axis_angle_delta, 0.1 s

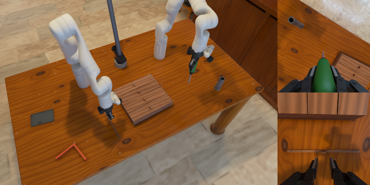R 450 -274 852, 0 0 -100, 100 9 0, 30. L 480 290 1063, 1 1 -100, 50 -86 -1, 37. Camera 1078 -391 1966, -51 27 -82, 45 89 1

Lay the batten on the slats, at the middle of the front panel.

right position: -0.1 0.0 -2.2; rotation: -0.01 -0.11 -0.99 0.5
left position: 0.0 0.0 0.1; gripper: 0.0
